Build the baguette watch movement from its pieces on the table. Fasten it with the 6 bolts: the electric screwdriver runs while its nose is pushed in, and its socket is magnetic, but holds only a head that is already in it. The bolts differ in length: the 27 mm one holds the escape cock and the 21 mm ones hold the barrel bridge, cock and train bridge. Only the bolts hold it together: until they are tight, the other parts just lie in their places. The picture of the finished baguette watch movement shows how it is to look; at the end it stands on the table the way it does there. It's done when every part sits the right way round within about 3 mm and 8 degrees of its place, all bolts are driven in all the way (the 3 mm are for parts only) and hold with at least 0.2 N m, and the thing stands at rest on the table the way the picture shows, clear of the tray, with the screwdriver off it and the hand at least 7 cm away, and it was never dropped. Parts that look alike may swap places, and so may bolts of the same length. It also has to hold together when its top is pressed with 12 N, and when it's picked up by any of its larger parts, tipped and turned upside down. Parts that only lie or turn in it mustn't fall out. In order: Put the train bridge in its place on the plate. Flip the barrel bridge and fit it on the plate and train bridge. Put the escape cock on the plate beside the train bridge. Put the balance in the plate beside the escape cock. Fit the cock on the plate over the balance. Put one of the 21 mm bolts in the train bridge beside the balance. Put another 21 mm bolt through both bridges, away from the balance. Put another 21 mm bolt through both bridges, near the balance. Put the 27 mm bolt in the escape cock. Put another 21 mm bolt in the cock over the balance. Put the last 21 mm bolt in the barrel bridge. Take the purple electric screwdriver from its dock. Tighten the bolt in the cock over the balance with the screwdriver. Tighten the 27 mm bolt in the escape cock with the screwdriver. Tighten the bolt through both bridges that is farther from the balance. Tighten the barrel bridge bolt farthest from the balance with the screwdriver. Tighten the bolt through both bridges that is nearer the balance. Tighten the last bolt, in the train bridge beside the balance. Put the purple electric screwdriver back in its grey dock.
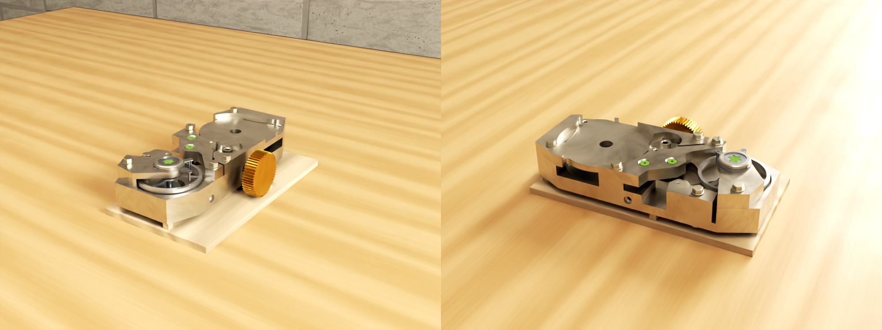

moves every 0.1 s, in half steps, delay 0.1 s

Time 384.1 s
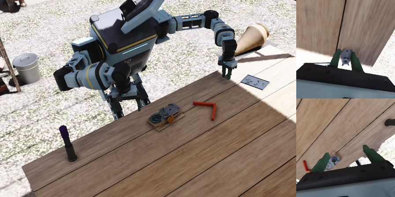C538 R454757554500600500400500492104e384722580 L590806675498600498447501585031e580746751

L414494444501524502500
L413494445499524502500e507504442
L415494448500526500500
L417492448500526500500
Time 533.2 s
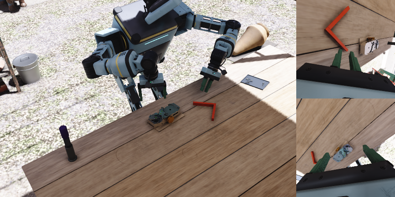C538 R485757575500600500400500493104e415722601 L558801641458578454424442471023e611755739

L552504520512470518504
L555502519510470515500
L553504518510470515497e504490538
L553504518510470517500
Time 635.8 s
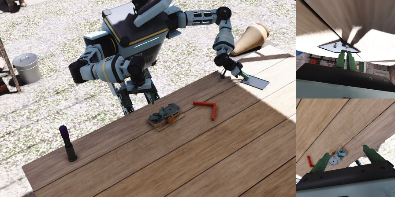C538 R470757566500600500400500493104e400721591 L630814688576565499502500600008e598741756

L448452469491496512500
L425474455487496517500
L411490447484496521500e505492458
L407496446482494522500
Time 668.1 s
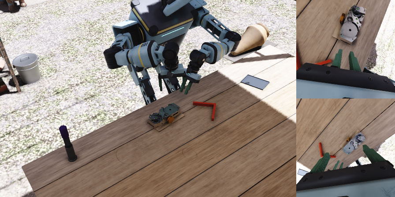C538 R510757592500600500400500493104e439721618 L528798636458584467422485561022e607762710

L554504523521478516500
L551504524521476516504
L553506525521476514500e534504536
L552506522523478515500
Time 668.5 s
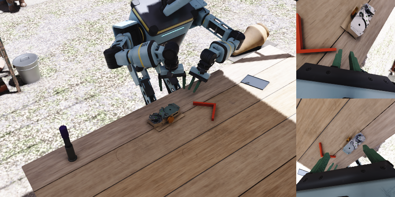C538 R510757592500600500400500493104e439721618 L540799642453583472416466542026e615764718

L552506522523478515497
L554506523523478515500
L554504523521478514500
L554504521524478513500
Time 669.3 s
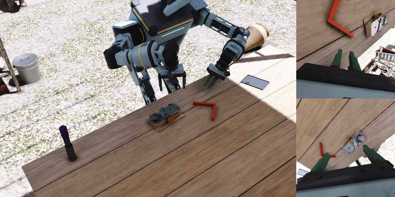C538 R510757592500600500400500493104e440721618 L563801651443580483419442497023e625765733

L554506523524478511500
L552504522527478509500
L552502522527480509505
L552504522527480509500
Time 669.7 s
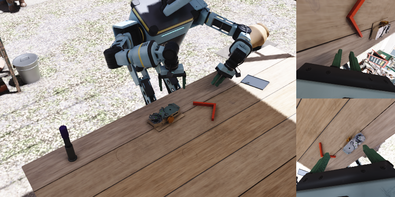C538 R510757592500600500400500493104e439721618 L575802657439578489426439472028e628765738

L552506522527480509497
L554504523527480507500
L554504523527480507500
L554504521527480507500e509488513
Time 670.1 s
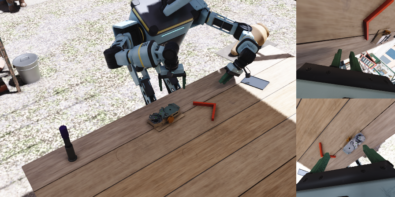C538 R510757592500600500400500493104e439721618 L587803662435576495436442449025e629764742

L554506523528480505500
L554506523528482505500
L554508523528482505500
L552508522528480505504
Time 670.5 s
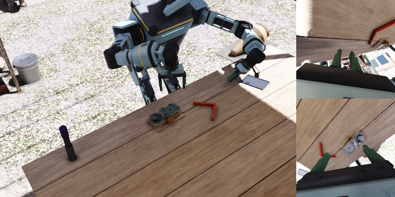C538 R510757592500600500400500493104e439721618 L599804667432573500448452429025e631762744

L552506522529480506500
L552506522530482504497
L552504522528484503500
L552504520529484502500
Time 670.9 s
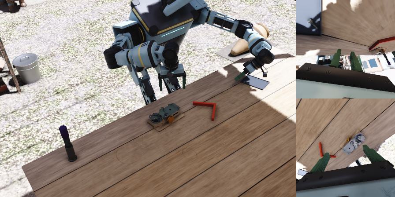C538 R510757592500600500400500493104e440721618 L611806672428569506462468413026e631761743

L554504521531482502500
L552504522531482502500
L551508524529484502500
L550512522529486502500
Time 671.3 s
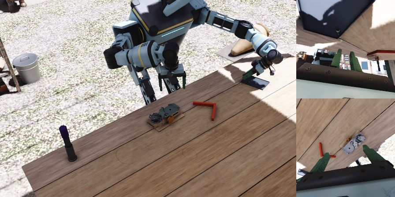C538 R510757592500600500400500493104e440721618 L622807677426566512475488404026e630760739

L534524513521490499500
L515536506
L505534503502498499500
L501524502
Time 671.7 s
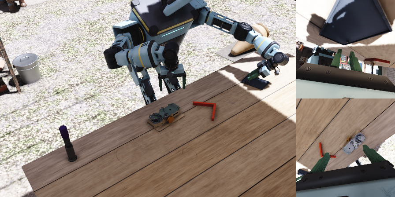C538 R510757592500600500400500493104e440721618 L629812680425564515481500402026e626761733

hold
hold
L501500498
hold
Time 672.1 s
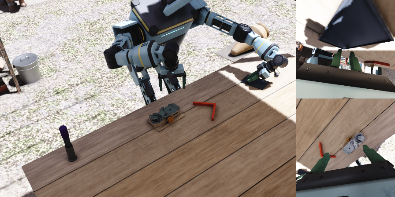C538 R510757592500600500400500493104e440721618 L629814680425564515481500402026e626762733

hold
hold
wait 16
L500500500500500500492
L499504502
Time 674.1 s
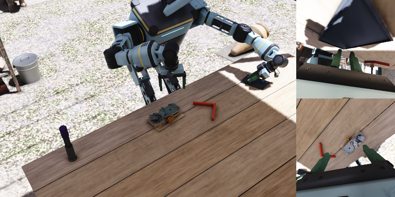C538 R510757592500600500400500493104e440721618 L629814680425564515481500402020e626762733

L499508502500502500493
L500510500
L498512499
L498512499
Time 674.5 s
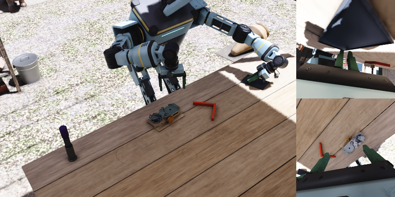C538 R510757592500600500400500493104e440721618 L629817680425564515481500402013e625763732

L500510500
L500508500
L500506500500500500503
L500504500
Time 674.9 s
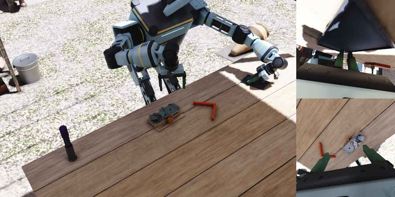C538 R510757592500600500400500493104e440721618 L629818680425564515480500402014e624764731

L500504500
L500504500500500500496
L500500500
hold
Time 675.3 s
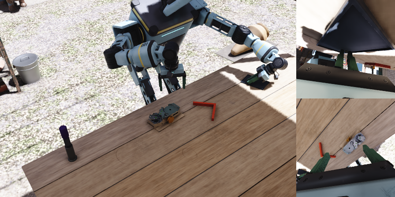C538 R510757592500600500400500493104e440721618 L629819680425564515480500402012e624764731

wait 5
L500498500
L500498500500500500488
hold
hold
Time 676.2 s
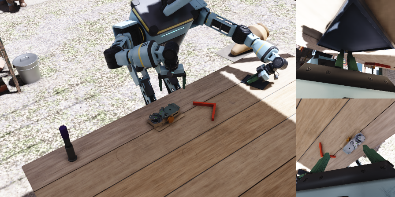C538 R510757592500600500400500493104e440721618 L629818680425564515480500402008e624764731

hold
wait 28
L500494500
L500480500
L494464498496502501500
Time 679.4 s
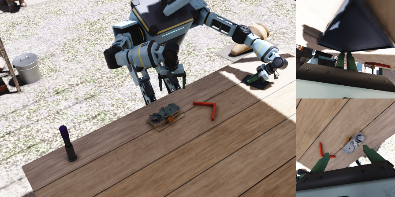C538 R510757592500600500400500493104e440721618 L629816680425564515480500402008e625763732

L477454492487506501500
L460456485480510499500
L448470480473514499500
L440486476471516500500
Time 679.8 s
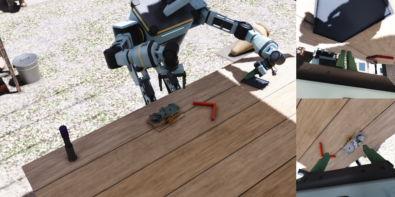C538 R510757592500600500400500493104e440721618 L621808677427567511473487405008e630762741

L439494473469518500500
L439494471469518498500e503504511
L441494472470518496500
L443494474470518496500
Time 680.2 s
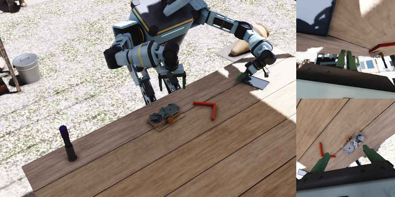C538 R510757592500600500400500493104e440721618 L607806671429570506460466415008e630763743

L442494476470518496500
L442492476470518496500
L443494474472520497500
L441496474472520495500
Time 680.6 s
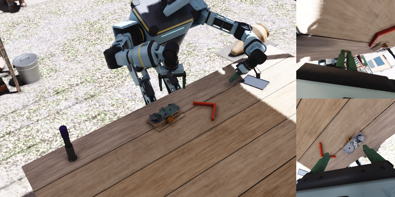C538 R510757592500600500400500493104e440721618 L594805665432573500447450431008e629766743

L441494474471518494500
L441492474471518492500e493502488
L441492474473520493500
L441494474473522493500
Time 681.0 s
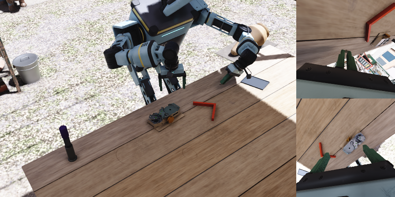C538 R510757592500600500400500493104e440721618 L581803659436576494435441452008e627767739

L441496474473522493500
L440494476473520491500
L440492476473520491500
L443492474473522491500
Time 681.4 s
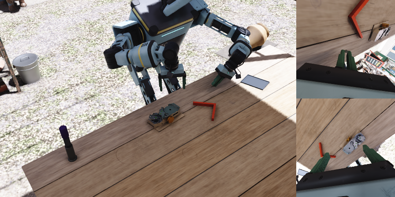C538 R510757592500600500400500493104e440721618 L568802654439579488425438476008e624768734

L443494474474522489500e484496469
L441494474474520489500
L441492474474520489500
L440492476475522487500
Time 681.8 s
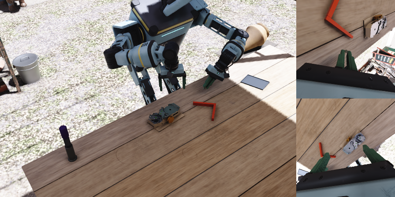C538 R510757592500600500400500493104e440721618 L555801648444581482418443501008e620768726

L440492476476524487500
L440492476476522487500
L438492475476522487500
L438494475477522485500e469486461
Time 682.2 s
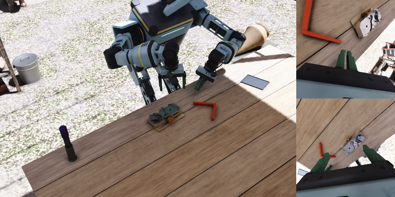C538 R510757592500600500400500493104e440721618 L541799642448582477415454526008e613767718

L441494474477522485500
L441492474477522485500
L440494476479522484500
L440494478479522484500
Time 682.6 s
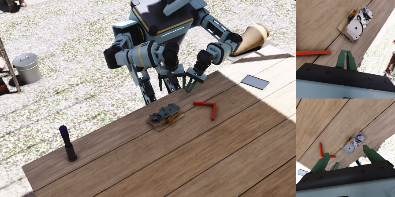C538 R510757592500600500400500493104e440721618 L528798636454584471417470547008e605764709

L442494476478524484500
L444494477478524484500
L442494476480522482500e456476463
L446500477482520483500
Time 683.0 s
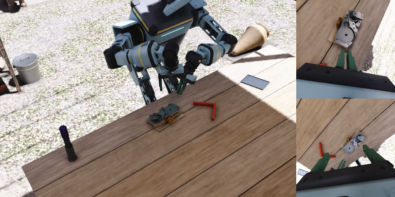C538 R510757592500600500400500493104e440721618 L515797631459584465424490565008e595760701

L458516480485516488500
L473530486489512493500
L487532494
L496524499
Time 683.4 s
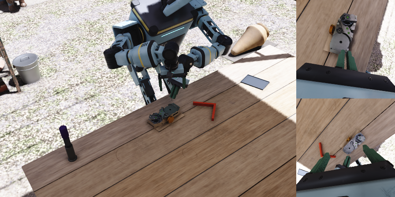C538 R510757592500600500400500493104e440721618 L509802628461584462431500572008e589761698

L500516500
L502510501
L502506501501500498500
L500504500
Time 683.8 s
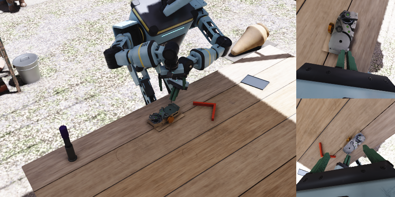C538 R510757592500600500400500493104e440721618 L509804628462584463430500572008e589763698

hold
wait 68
L500502500
L502504501499500498500
L504508501
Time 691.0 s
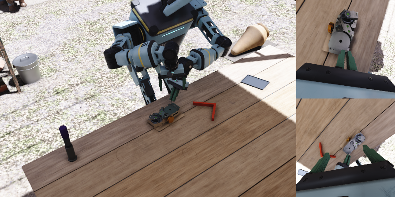C538 R510757592500600500400500493104e440721618 L509805628462585462430501572008e589763698

L504508501499500498500
L502506501499500498500
L501504498499500498500
L499504498
